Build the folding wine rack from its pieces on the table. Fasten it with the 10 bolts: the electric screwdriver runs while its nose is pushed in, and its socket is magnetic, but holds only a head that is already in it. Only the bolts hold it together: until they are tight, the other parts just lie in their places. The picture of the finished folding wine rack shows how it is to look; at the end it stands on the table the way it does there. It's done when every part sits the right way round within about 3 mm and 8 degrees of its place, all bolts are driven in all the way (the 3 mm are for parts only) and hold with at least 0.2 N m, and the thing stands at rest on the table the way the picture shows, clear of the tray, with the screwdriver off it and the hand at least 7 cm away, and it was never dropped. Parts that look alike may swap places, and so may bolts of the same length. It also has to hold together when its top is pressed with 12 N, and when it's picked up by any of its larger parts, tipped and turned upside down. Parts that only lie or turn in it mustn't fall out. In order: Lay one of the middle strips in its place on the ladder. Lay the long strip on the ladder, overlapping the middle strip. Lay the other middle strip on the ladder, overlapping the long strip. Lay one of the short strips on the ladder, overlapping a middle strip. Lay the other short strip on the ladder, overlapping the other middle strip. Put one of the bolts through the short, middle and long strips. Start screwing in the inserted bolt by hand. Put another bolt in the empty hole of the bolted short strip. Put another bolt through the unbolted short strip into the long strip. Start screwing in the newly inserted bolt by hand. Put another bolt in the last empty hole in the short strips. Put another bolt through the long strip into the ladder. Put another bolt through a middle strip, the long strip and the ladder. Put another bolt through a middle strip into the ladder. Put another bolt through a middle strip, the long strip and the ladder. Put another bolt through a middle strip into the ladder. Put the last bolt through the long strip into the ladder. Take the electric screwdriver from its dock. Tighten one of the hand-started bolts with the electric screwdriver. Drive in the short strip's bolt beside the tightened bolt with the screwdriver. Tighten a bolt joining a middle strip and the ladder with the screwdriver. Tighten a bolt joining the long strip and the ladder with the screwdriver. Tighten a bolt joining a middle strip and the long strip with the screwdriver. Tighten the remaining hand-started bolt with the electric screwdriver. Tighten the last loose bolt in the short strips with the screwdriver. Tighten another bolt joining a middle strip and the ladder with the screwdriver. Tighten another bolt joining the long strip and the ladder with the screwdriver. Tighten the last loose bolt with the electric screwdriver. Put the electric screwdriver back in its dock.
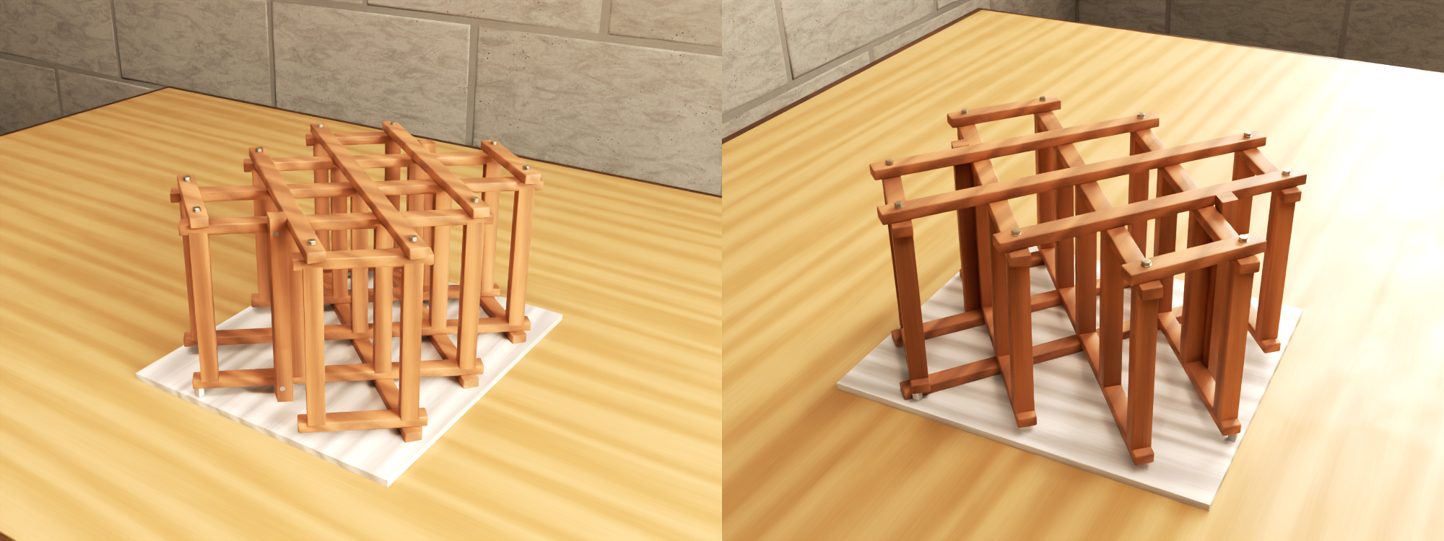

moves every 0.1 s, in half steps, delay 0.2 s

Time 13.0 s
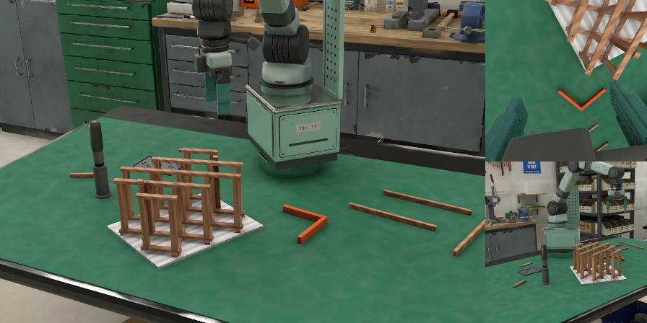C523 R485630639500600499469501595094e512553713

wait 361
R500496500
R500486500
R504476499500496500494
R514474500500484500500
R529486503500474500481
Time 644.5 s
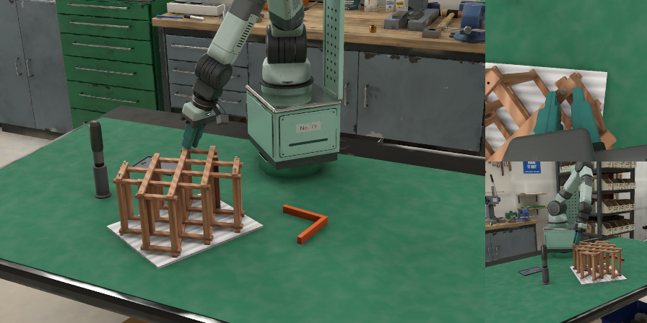C523 R461678698467593516562509578016e525557706

hold
hold
hold
hold
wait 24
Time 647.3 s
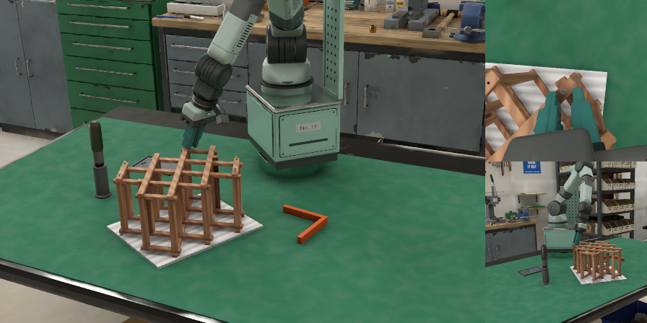C523 R461678698467593516562509578016e525557705

hold
hold
hold
hold
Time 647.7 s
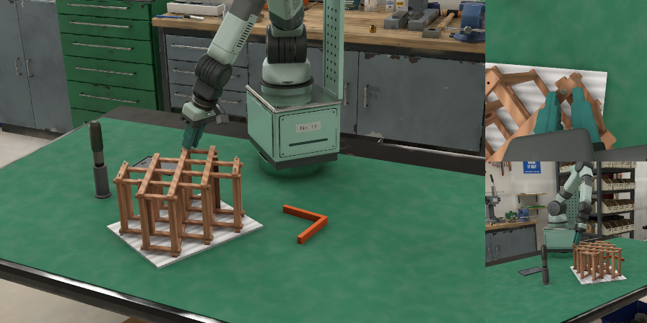C523 R461678698467593516562509578016e525557705

hold
hold
hold
hold
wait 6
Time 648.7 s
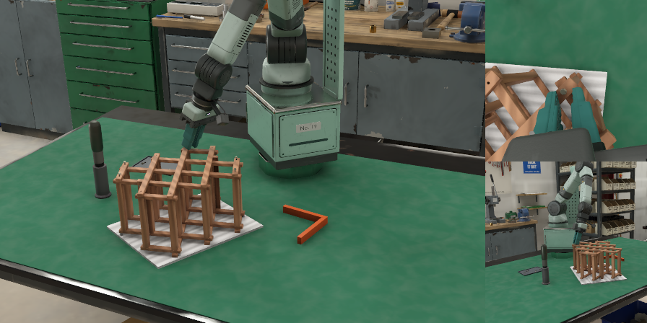C523 R461678698467593516562509578016e525557705

hold
hold
hold
hold
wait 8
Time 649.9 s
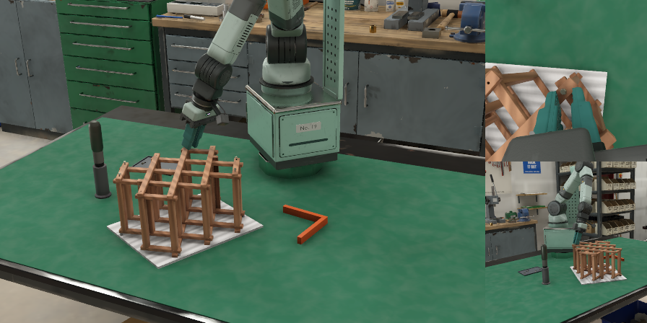C523 R461678698467593516562509578016e525557705

hold
hold
hold
hold
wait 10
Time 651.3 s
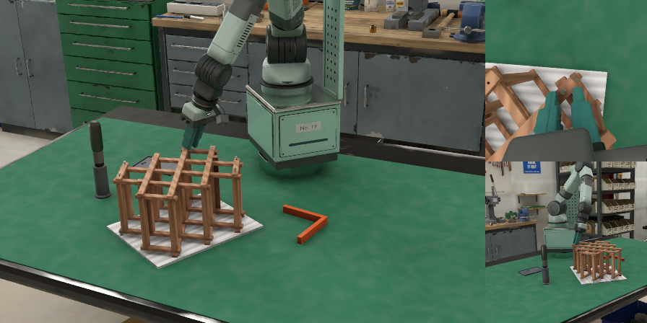C523 R461678698467593516562509578016e525557705

hold
hold
hold
hold
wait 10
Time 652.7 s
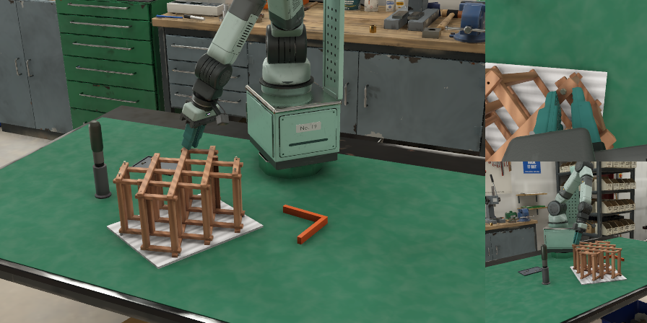C523 R461678698467593516562509578016e525557705

hold
hold
hold
hold
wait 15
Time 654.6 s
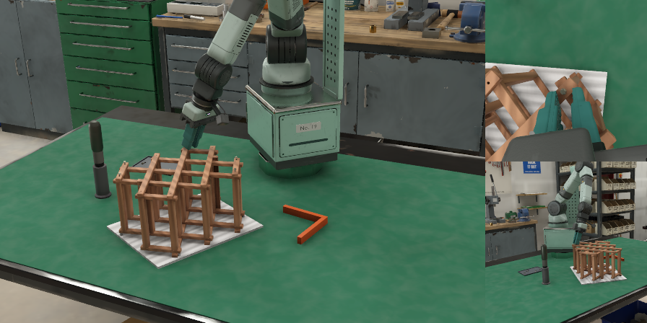C523 R461678698467593516562509578016e525557705

hold
hold
hold
hold
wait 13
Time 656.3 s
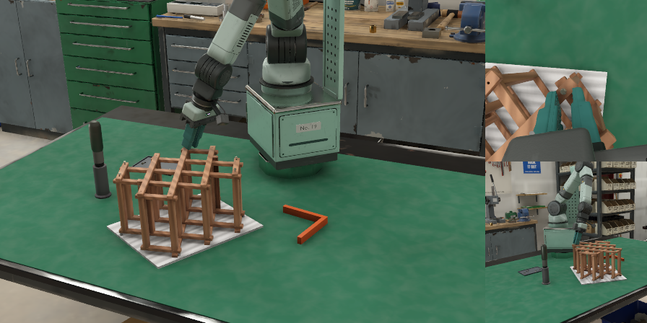C523 R461678698467593516562509578016e525557705

hold
hold
hold
hold
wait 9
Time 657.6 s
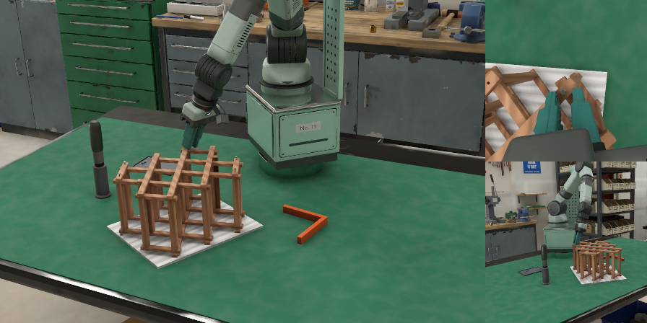C523 R461678698467593516562509578016e525557705

hold
hold
hold
hold
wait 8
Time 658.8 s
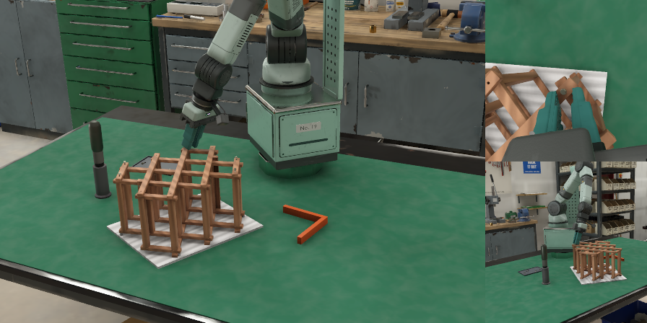C523 R461678698467593516562509578016e525557705

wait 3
R500500500
R500492500
R500480500500502500504
R495474507495506495500
R489474516490512488500
R477480530485518482500
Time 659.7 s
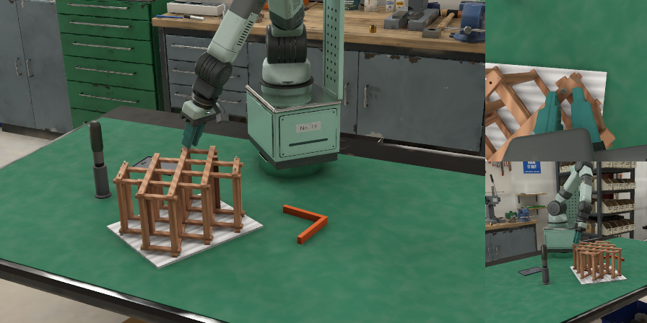C523 R461676698467593516563509578018e525556707

R467484542480522479503
R460490553480524477500
R461494557478522477500
R462498559478522479500
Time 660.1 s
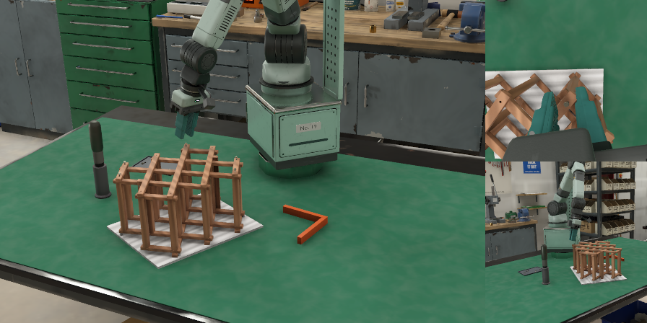C523 R457671704479597510572509569023e514549718

R462502561476522480500
R464504563476524480500
R466506563477524482505
R466510565475522482500
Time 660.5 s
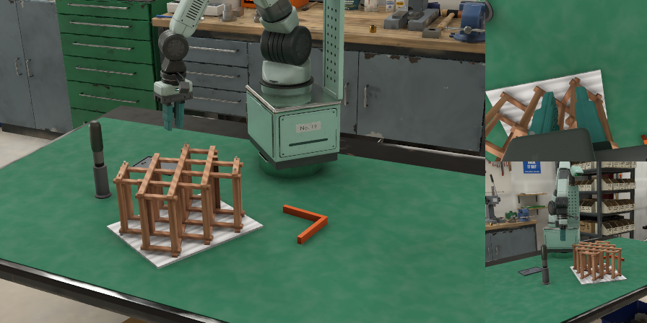C523 R449671716495600496583506555023e498547732

R468510562473522484500
R468512562473522484497
R468512564473522484500
R471514566471522487500
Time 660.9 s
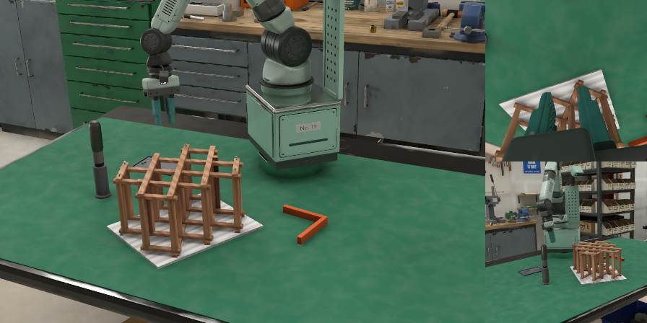C523 R442673729505598479592504540028e485549746

R470516564472522489500
R471518566472522489500
R473522566470522491500
R475522565470522493500
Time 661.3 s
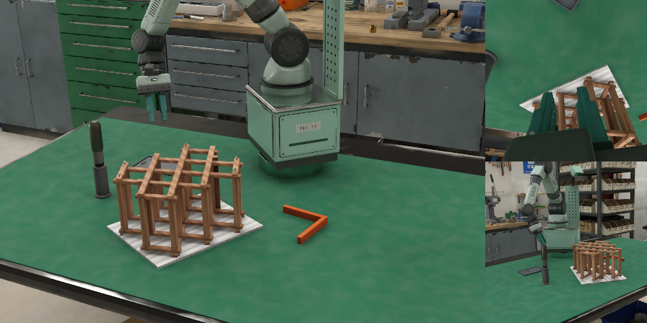C523 R434676744510589456597500522025e471557763

R477526565470522493500
R479532567468522493500
R480540560469522495500
R483556552471522497500
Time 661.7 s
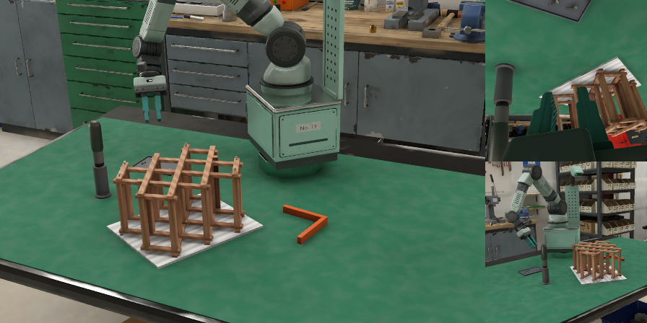C523 R429681758507577437600497507025e462567780

R484572539471520499500
R489584528473518498500
R491588516478516500500
R495584507484512501500
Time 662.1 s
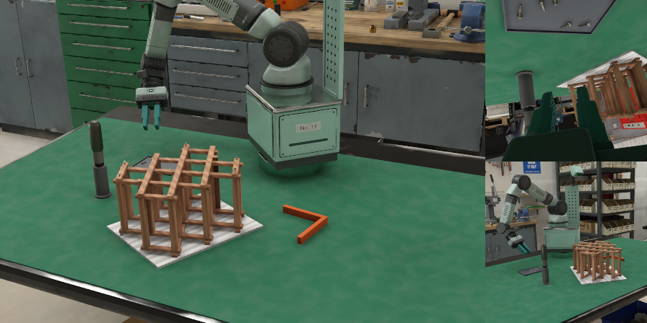C523 R425694768498561421600495493025e454587797

R498580502486510500500
R498558500492508499500
R500538498496504501500
R500516500
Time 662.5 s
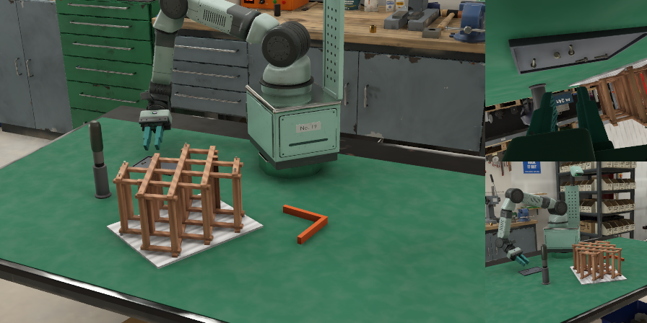C523 R425709770492552415599493487025e451601804

hold
hold
R500500500
hold
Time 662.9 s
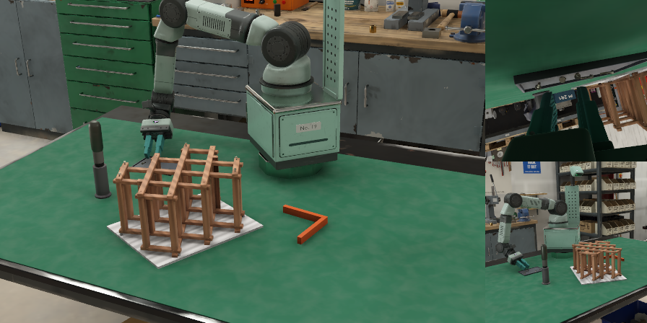C523 R425714769490551414599493485025e451607806

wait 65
R500502500500500500486
R500506500
R502510498500498500500
R502512498
R500512498
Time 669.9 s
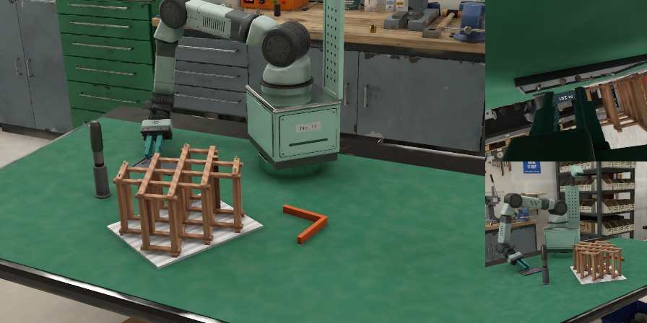C523 R425715769491551414599493485011e450608806

R500510500
R500506500
hold
R500502500500500500489
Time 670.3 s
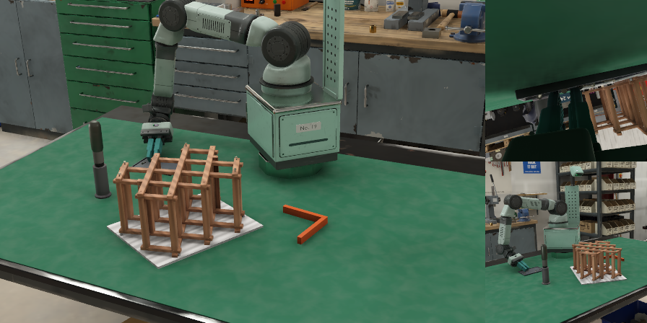C523 R425717769491551414599493486011e450610806

hold
R500500500
hold
hold
